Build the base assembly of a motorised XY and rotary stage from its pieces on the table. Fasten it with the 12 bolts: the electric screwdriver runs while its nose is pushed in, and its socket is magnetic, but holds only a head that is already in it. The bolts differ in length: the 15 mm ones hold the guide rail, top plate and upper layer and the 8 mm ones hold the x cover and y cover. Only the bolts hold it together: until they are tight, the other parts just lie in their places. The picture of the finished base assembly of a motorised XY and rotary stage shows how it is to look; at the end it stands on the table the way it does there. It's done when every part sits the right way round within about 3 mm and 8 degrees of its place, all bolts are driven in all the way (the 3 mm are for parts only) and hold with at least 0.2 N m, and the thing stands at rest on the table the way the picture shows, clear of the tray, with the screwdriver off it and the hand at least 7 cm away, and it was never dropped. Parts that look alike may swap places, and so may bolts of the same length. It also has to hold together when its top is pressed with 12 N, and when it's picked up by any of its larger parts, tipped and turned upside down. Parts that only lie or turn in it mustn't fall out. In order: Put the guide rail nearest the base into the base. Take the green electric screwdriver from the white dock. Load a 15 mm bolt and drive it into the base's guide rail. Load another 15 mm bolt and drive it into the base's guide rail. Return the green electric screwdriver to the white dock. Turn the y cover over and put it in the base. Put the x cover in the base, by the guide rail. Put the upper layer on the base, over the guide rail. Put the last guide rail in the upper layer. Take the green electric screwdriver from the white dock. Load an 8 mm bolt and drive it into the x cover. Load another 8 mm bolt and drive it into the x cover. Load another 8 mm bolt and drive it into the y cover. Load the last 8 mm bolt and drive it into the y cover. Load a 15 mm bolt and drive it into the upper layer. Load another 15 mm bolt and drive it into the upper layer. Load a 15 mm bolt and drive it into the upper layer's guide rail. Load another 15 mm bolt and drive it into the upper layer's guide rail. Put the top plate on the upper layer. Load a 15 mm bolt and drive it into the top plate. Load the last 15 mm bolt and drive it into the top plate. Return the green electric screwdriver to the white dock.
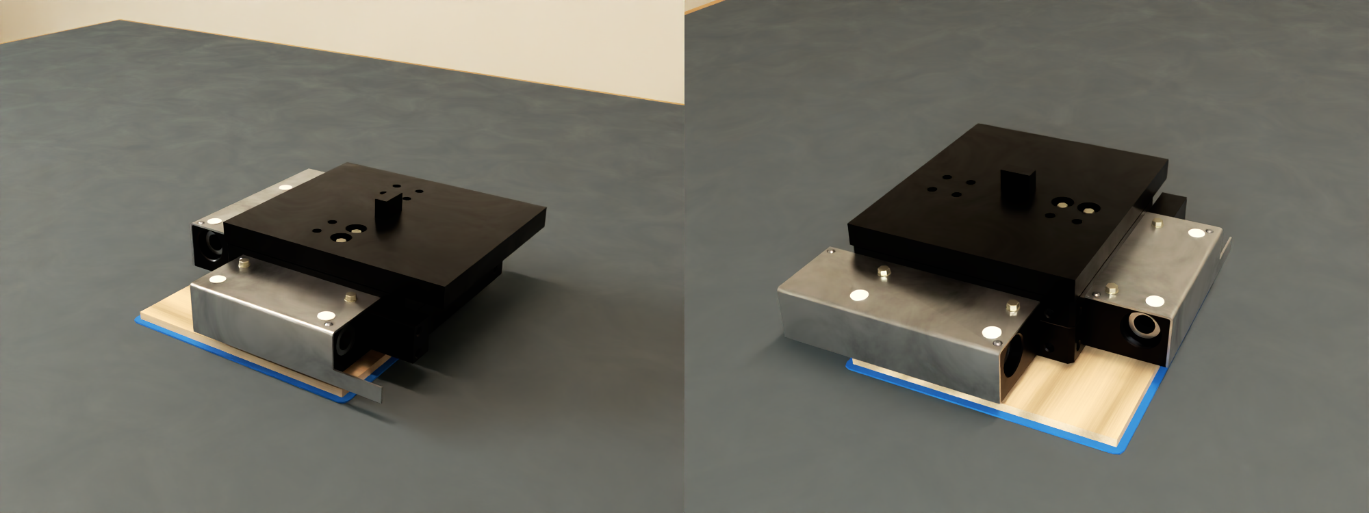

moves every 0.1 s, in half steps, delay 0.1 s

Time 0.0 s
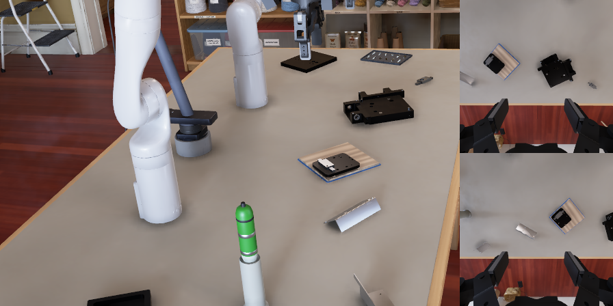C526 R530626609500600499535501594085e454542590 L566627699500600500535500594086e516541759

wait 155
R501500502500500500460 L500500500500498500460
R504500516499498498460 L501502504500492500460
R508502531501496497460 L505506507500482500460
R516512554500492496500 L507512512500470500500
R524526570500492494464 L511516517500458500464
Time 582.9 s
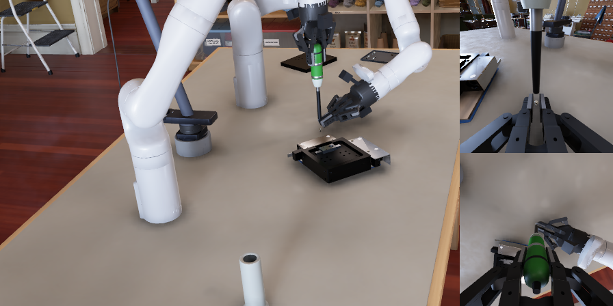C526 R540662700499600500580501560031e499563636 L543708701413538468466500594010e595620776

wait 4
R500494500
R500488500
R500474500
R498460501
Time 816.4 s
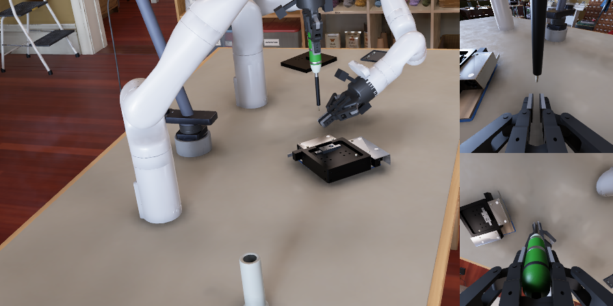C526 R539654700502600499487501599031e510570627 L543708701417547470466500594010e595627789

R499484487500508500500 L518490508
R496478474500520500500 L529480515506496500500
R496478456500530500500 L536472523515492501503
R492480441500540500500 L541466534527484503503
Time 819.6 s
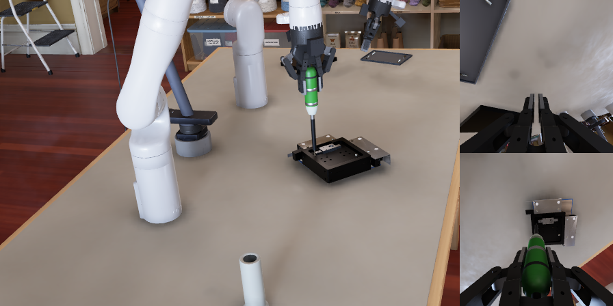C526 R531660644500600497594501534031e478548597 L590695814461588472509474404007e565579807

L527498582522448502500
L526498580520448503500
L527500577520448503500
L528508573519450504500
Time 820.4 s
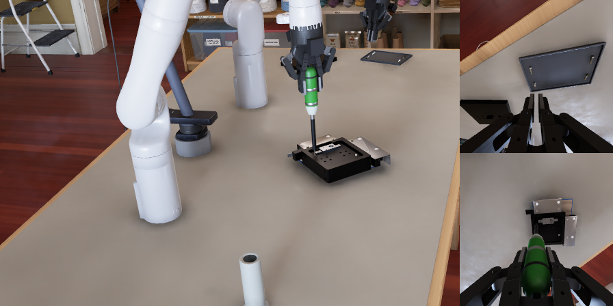C526 R531660644500600497594501534031e478548597 L600699842476593474569498428007e567588815

L504540516504488500500
L503532503
L500524500
L500516500
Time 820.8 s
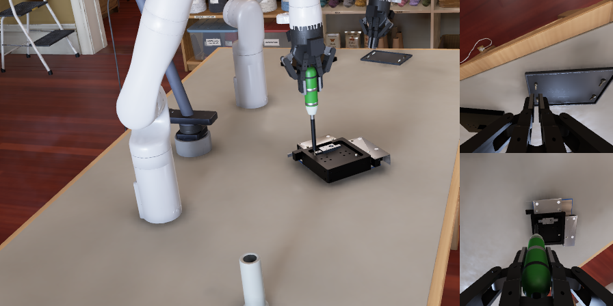C526 R531660644500600497594501534031e478548597 L601706845477594474575500434007e569593817

L502508499
hold
hold
hold
hold
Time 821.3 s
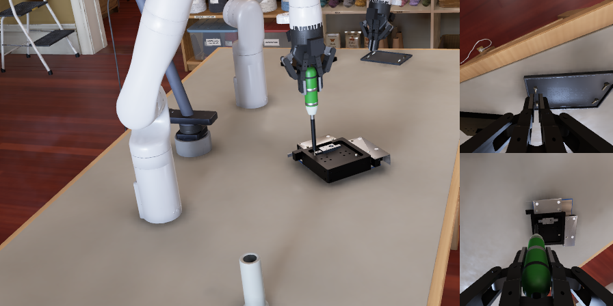C526 R531660644500600497594501534031e478548597 L601708844477594474575500433007e569594818

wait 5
R501502502
R501504502
R500506500
R500504500
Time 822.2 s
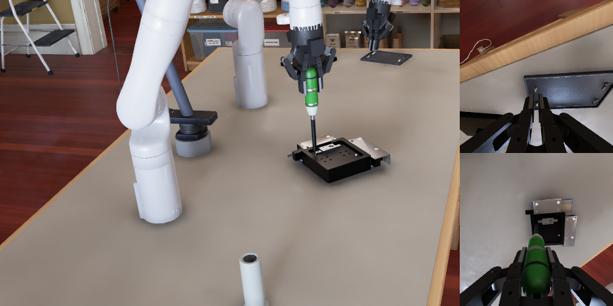C526 R531660644500600497594501534031e479548597 L601708844477594474575500433007e569594818

R500504500
R498504501
R500504500
R500506500
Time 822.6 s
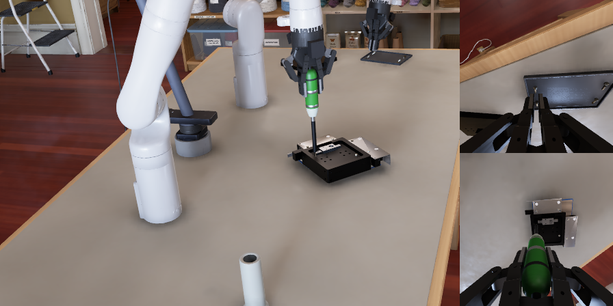C526 R531661644500600497594501534031e479548597 L601708844477594474575500433007e569594818

hold
hold
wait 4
R500498500
R500494500
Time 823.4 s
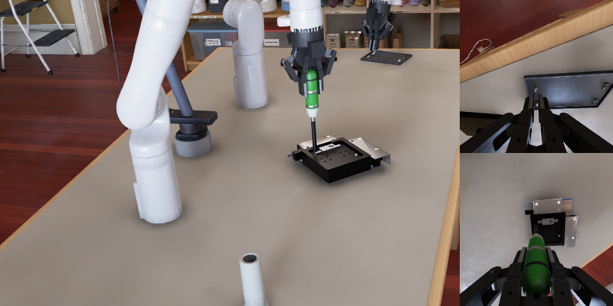C526 R531661644500600497594502534031e480549597 L601708844477594474575500433007e569594818

hold
R499496498
hold
R499500498
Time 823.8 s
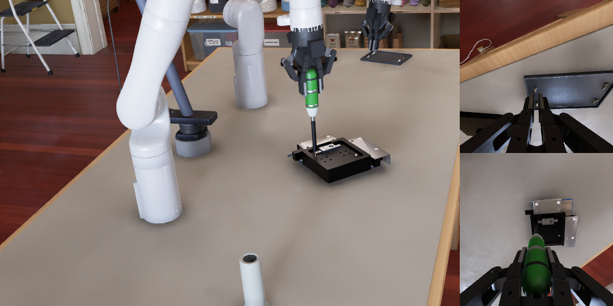C526 R531661644500600497594501534031e479548597 L601708844477594474575500433007e569594818

R500502500
R500504500
R500504500
hold
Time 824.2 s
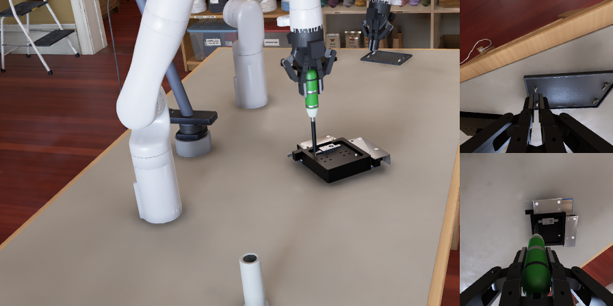C526 R531661644500600497594501534031e479549597 L601708844477594474575500433007e569594818

hold
R500504500
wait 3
R500502500
R500496500
R500492500
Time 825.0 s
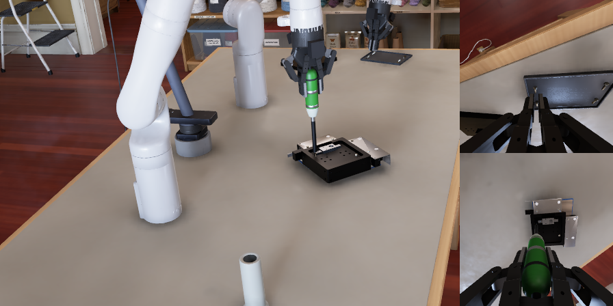C526 R531661644499600497594502534031e479549597 L601708844477594474575500433007e569594818

hold
R501496502
R498500501
R498502501
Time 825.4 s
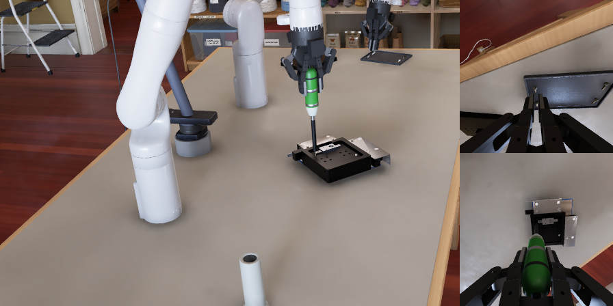C526 R531661644500600497594501534031e479548597 L601708844477594474575500433007e569594818

R500504500
R502504499
R500504500
R501502502
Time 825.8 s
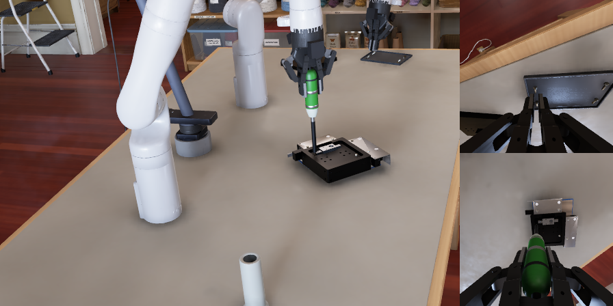C526 R531662644499600497594502534031e480549597 L601708844477594474575500433007e569594818

hold
R500500500
R500498500501500497500
hold
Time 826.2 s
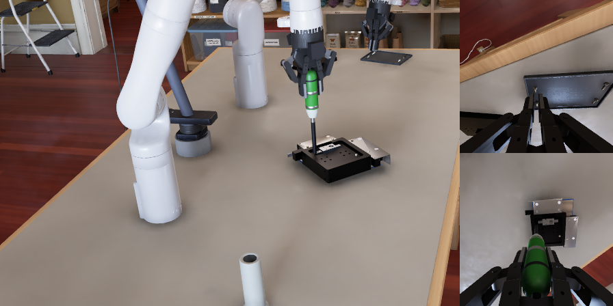C526 R531662644499600497594502534031e480549598 L601708844477594474575500433007e569594818

hold
hold
R503504501
R500510500
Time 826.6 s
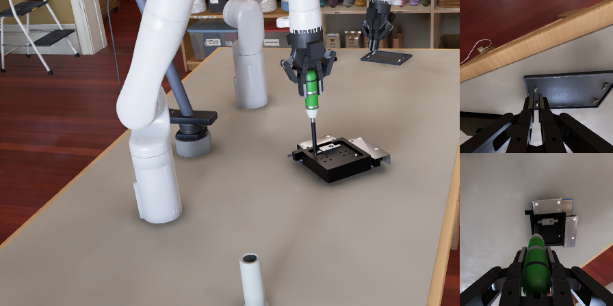C526 R531662644500600497594501534031e479549597 L601708844477594474575500433007e569594818

R500514500
R500512500
R502514499
hold
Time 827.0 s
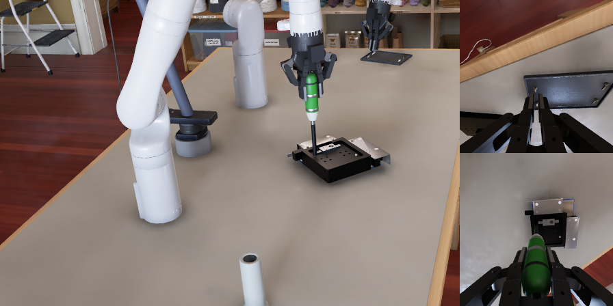C526 R531664645500600497594501534031e481549598 L601708844477594474575500433007e569594818

R502510499
R500510500
hold
R500510500
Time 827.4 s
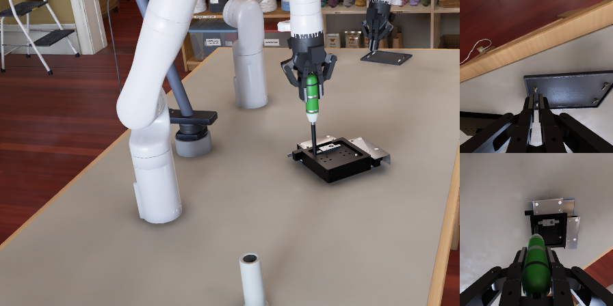C526 R531665645500600497594502534031e481549598 L601708844477594474575500433007e569594818

hold
hold
hold
hold
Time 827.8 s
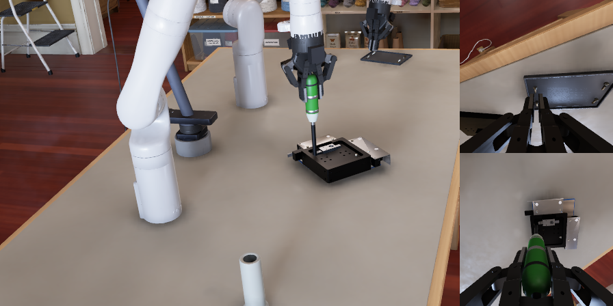C526 R531665645499600497594502534031e481549598 L601708844477594474575500433007e569594818

hold
R502510499
R502512499
L497504499
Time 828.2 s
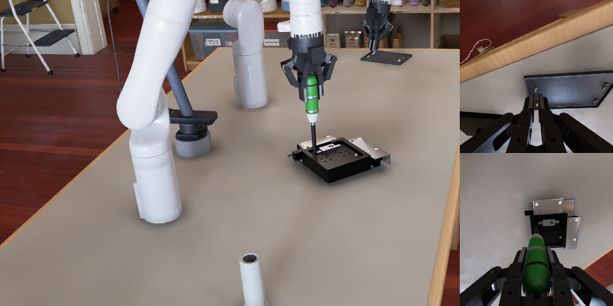C526 R531665645499600497594502534031e481549598 L601708844477594474575500433007e569594818

L495508498
L495510498
L497508499
L498508501
